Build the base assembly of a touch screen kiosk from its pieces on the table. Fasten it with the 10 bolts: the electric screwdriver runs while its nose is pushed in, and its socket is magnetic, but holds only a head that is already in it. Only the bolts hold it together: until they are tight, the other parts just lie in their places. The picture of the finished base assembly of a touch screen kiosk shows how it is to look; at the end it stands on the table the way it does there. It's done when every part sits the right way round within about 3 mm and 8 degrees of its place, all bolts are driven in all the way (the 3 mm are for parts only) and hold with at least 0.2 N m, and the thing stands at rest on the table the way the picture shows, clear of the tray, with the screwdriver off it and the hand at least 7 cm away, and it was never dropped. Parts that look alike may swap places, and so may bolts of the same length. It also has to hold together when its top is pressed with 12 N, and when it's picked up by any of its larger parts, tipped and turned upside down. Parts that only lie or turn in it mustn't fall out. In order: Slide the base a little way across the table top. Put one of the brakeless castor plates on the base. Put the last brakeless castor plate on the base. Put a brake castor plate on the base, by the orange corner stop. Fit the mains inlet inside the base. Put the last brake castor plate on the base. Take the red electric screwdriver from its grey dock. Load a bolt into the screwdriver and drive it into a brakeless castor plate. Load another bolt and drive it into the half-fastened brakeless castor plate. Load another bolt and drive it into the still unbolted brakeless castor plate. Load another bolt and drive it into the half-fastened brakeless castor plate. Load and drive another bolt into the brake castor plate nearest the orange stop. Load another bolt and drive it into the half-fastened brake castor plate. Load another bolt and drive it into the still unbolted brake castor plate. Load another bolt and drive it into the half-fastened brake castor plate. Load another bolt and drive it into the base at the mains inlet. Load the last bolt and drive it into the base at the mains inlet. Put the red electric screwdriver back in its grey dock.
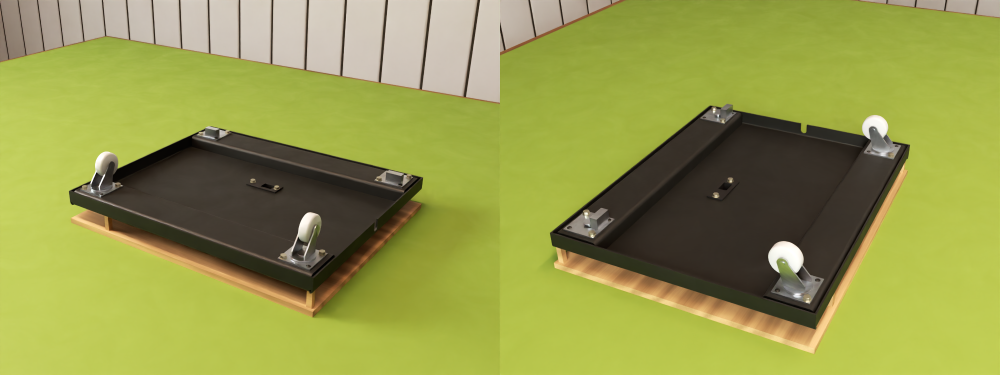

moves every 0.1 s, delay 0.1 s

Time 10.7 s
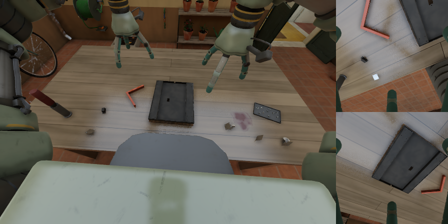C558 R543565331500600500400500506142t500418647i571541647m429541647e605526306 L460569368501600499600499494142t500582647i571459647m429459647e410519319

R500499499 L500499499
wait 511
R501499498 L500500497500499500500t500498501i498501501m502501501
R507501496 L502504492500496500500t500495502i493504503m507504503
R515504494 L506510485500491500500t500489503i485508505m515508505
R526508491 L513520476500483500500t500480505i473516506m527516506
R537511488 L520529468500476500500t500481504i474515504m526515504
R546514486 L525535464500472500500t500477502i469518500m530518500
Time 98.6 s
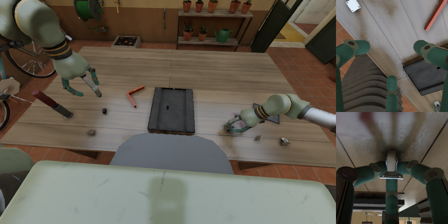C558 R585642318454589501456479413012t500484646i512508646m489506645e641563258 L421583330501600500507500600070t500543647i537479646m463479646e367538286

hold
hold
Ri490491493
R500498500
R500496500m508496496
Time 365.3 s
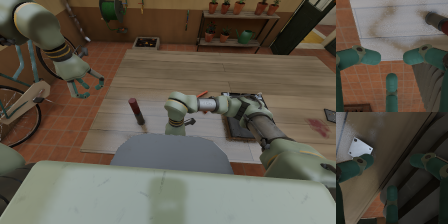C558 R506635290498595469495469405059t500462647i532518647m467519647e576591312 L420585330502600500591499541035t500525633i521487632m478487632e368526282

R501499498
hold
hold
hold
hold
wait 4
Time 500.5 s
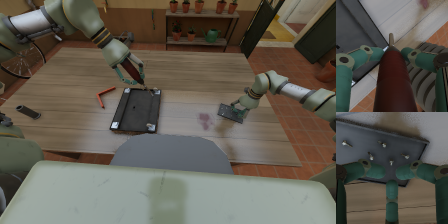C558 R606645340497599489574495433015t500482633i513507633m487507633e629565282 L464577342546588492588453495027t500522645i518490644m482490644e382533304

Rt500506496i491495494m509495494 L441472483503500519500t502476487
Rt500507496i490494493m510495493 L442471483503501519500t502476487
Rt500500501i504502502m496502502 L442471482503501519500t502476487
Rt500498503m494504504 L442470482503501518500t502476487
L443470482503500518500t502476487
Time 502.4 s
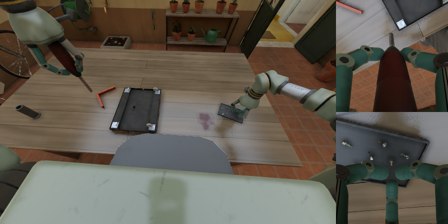C558 R606645340497599489574495433012t500486633i512507633m488507632e629564283 L420557330501600500600499493027t500522645i518490645m482490644e371515281

Lt502476487
Lt502476487
Lt502476487
Lt502476487
Lt502476487
Lt502476487
Lt502476487
Lt502476487
Lt502476487
Lt502476487
Lt502476487
Lt502476487
Lt502476487
Lt502476487
Lt502476487
Lt502476487
Lt502476487
Lt502476487
Lt502476487
Lt502476487
Lt502476487
Lt502476487
Lt502476487
Lt502476487
Lt502476487
Lt502476487
Lt502476487
Lt502476487
Lt502476487
Lt502476487
Lt502476487
Lt502476487
Lt502476487
Lt502476487
Lt502476487
Lt502476487
Lt502476487m522511487
Lt502476487
Lt502476486
Lt502476486
Lt502476486
Lt502476487
Lt502476487
Lt502476487
Lt502476487
Lt502476487
Lt502476487
Lt502476487
Lt502476487
Lt502476487
Lt502476487
Lt502476487
Lt502476487i474520482
Lt502476487
Lt502476487i474520481m521512487
Lt502476486i473520480
Lt502476486
Lt502476487
Lt502476487i474520481
Lt502476487
Lt502476487
Lt502476486
Lt502476486
Lt502476486
Lt502476487
Lt502476487
Lt502476487
Lt502476486
Lt502476486
Lt502476486
Lt502476487
Lt502476487
Lt502476487
Lt502476486
Lt502476486
Lt502476486
Lt502476487
Lt502476487
Lt502476487
Lt502476486
Lt502476486
Lt502476487
Lt502476487
Lt502476487
Lt502476487
Lt502476486
Lt502476486
Lt502476487
Lt502476487
Lt502476487
Lt502476487
Lt502476487
Lt502476487
Lt502476487
Lt502476487
Lt502476487
Lt502476487
Lt502476487
Lt502476487
Lt502476487
Lt502476487
R500501499502503500500 Lt502476487
R499503498504506499500 Lt502476487
R499507498506510498500 Lt502476487
R499510499508513497500 Lt502476487
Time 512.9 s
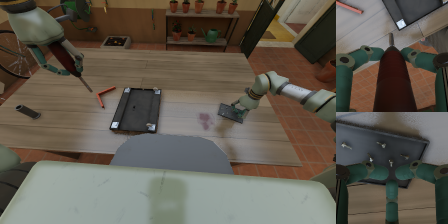C558 R606646340497600492571496430012t500486633i512507633m488507632e630565282 L420557329501600500600499493027t500522645i518490645m482490644e371515281

R500510499508512497500 Lt502476487
R501509499506510498500 Lt502476487
R502505499 Lt502476487
R503503498 Lt502476487
R504501498 Lt502476487
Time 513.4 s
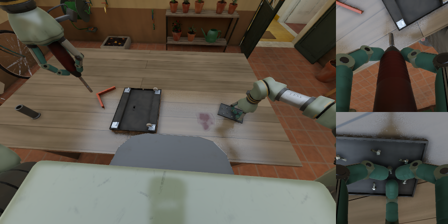C558 R606650340500600500561500421013t500486633i512507633m488507632e631567278 L420557330501600500600499493027t500522645i518490645m482490644e371516281

R504500498 Lt502476487
R502500498 Lt502476487
R501501498 Lt502476487
Lt502476487
Lt502476487
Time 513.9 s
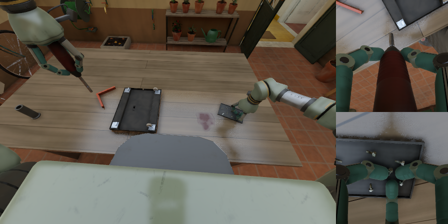C558 R607650340500600501561501421012t500486632i512507632m488507632e632568278 L420557330501600500600499493027t500522645i518490645m482490644e371516281

Rt500503500i497499500m503499500 Lt502476487
Rt500502499i498499499m502499499 Lt502476487
Rt500504498i495498497m505497497 Lt502476487
Rt500505497i493496495m507496495 Lt502476487
Lt502476487
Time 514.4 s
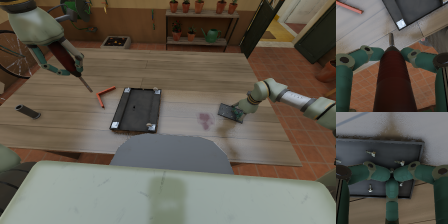C558 R607651340500600500561501421003t500490631i508505630m492505630e632568278 L420557330501600500600499493027t500522645i518490645m482490644e371516281

Ri496497498m504498498 Lt502476487
Rt500502500i497498499 Lt502476487
Rt500500501i499499500m500500501 Lt502476487
Rt500501501 Lt502476487
R500497499t500501500i498499499m501499500 Lt502476487
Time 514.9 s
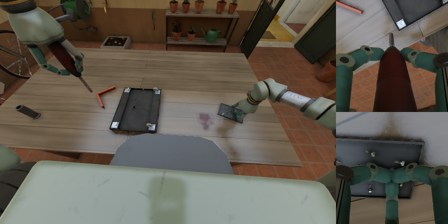C558 R607651340500600500561500421000t500491631i507504630m493504630e632568278 L420557330501600500600499493027t500522645i518490645m482490644e371516281

R501496499 Lt502476487
R501494499t500502499 Lt502476487
R500491499 Lt502476487
R500487499 Lt502476487
R499485498 Lt502476487
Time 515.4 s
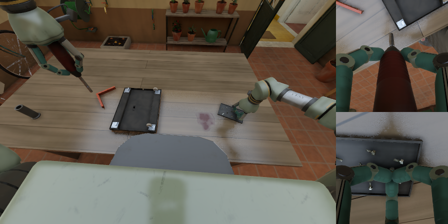C558 R607649340500600500561501421000t500492631i507504631m493504630e632567277 L420557330501600500600499493027t500522645i518490645m482490644e371515281

R500485498 Lt502476487
R500488499 Lt502476487
Lt502476487
Lt502476487
R500498499 Lt502476487
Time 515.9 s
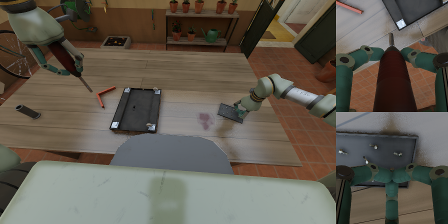C558 R607644340500600500561501421000t500492631i507504631m493504630e633565277 L420557330501600500600499493027t500522645i518490645m482490644e371516281

Lt502476487
Lt502476487
Lt502476487
Lt502476487
Lt502476487
Lt502476487
Lt502476487
Lt502476487
Lt502476487
Lt502476487
Lt502476487
Lt502476487
Lt502476487
Lt502476487
R499498499 L501498499t502476487
R494495499501496501500 L506501499500502498500t502476487
R487492499501491503500 L513506500500505495500t502476487
R474488498502481507500 L524516501500510490500t502476487
R462485497503472511500 L534525503500514486500t502476487
R449486496505464514500 L542531504500518482500t502476486i473520480e501522516
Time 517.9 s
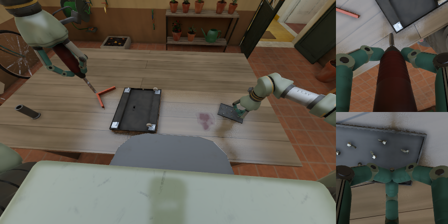C558 R604643340497600501567503426000t500492631i507504631m493504630e633564277 L424559330505600499599495488027t500522645i518490645m482490644e371517283

R442489495507459515500 L546533504501519480500t502476486
R437492493509457516500 L549534502503520479500t502476487
R435493492511457516500 L549534501504520479500t502476486i474520481
R435493491513457516500 L549535502505519479500t502476486
R436493491515458516500 L548535504506519478500t502476486
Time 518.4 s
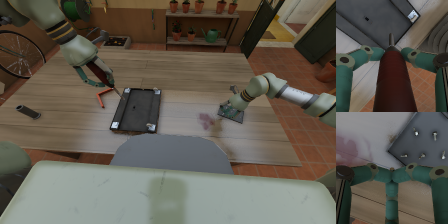C558 R580639338475597502593525475000t500492631i507504631m493504630e632566278 L443574332530595496588471462027t500522645i518490645m482490644e371528289

R436494491517459516500 L550535503507518478500t502476487
R435494491519460516500 L551535502508518478500t502476487
R435493492521461516500 L551533500510517478500t502476487
R436493493523461515500 L550533499511517478500t502476487e511535516
R437494492524463515500e483518515 L549532498512516478500t502476486
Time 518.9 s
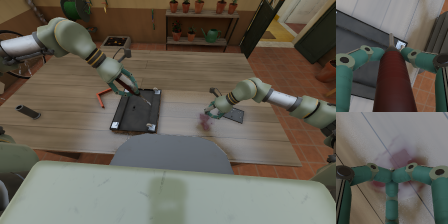C558 R553637335452588503582543537000t500492631i507504631m493504630e628571282 L464589333556583494563453439027t500522645i518490645m482490644e374541296

R439496492524466514500 L549533497512515478500t502476486e515540516
R448494493521473512500 L550531498512514479500t502476486
R461498495516480509500 L550533498512512480500t502476486
R478499497510489506500 L545531499511509484500t502476486
R490498498 L540527499508506488500t502476486
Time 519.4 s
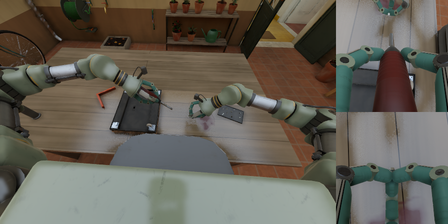C558 R529635332436576503547536580000t500492631i507504631m493504630e622578287 L485603333576564491533450420027t500522645i518490645m482490644e380557303

L530519499505504493500t502476487
L521512498t502476487m522511487
L511506498t502476487
Lt502476486
Lt502476487
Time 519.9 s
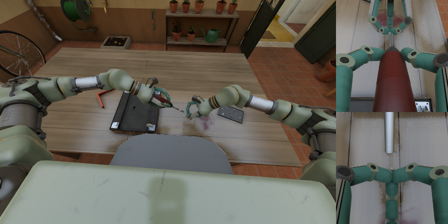C558 R526635332433574503542534584000t500492631i507504631m493504630e621579287 L497611333582556491522453415027t500522645i518490645m482490644e386568307

Lt502476487
R500499499 Lt502476487
Lt502476487
Lt502476487
Lt502476487
Lt502476487
Lt502476487
R500499499500499500500 Lt502476487
Lt502476487
Lt502476487
